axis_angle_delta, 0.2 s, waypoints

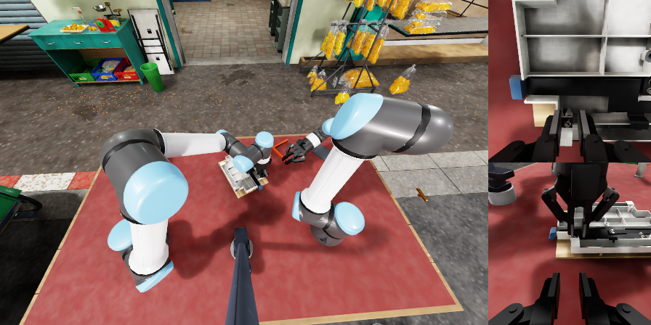R 416 -278 111, -36 80 -47, 91 41 0, 20. L 364 -120 64, 0 0 -100, 90 43 0, 17. Camera -89 -5 852, 56 -4 -83, -6 -100 0

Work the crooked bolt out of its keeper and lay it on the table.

right position: 0.0 0.0 0.0; rotation: 0.58 0.79 -0.22 0.1
left rotation: -0.63 0.78 0.04 0.2; gripper: 1.6
